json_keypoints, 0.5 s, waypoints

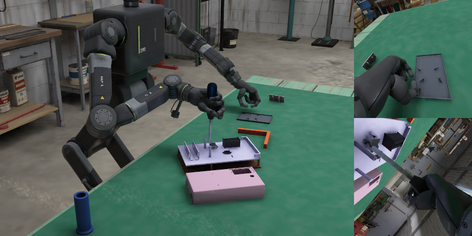R 474 -195 193, 71 -70 -11, 68 71 -16, 0, tips 17 48 122, 23 58 124, 5 51 125, -10 37 75, -23 36 73. L 403 334 30, 19 -30 -94, -85 -53 0, 3, tips 18 -34 106, 18 -60 108, 6 -43 74, -10 -40 66, -22 -39 59. Base. Camera 1030 -1446 719, -46 81 -37, 87 49 -1
{"right": {"points": [388.9, -110.8, 205.7, 466.7, -202.1, 194.4, 480.4, -187.8, 191.3], "thumb": [16.7, 47.7, 122.4], "index": [23.4, 58.3, 123.8], "middle": [5.4, 50.9, 124.5], "ring": [-9.9, 36.9, 74.6], "little": [-22.6, 35.9, 72.5]}, "left": {"points": [380.2, 370.1, 142.1, 393.2, 328.1, 29.9, 412.6, 340.1, 30.0], "thumb": [17.7, -33.9, 106.5], "index": [18.2, -60.1, 108.1], "middle": [6.1, -43.2, 74.0], "ring": [-10.1, -40.0, 65.9], "little": [-21.5, -38.6, 59.4]}, "base": [0.0, 0.0, 0.000]}

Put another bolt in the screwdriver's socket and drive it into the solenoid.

{"right": {"points": [388.5, -111.0, 201.6, 466.1, -202.2, 188.5, 479.9, -187.7, 185.5], "thumb": [16.3, 52.6, 120.5], "index": [23.1, 56.9, 123.1], "middle": [5.3, 48.7, 122.5], "ring": [-10.3, 40.6, 66.0], "little": [-21.2, 39.3, 59.1]}, "left": {"points": [380.3, 370.1, 142.1, 393.4, 328.2, 29.8, 412.6, 340.1, 29.9], "thumb": [17.0, -34.0, 106.5], "index": [18.5, -60.1, 108.0], "middle": [6.0, -44.0, 74.4], "ring": [-10.1, -39.9, 65.9], "little": [-21.3, -38.6, 59.4]}, "base": [0.0, -0.1, 0.000]}
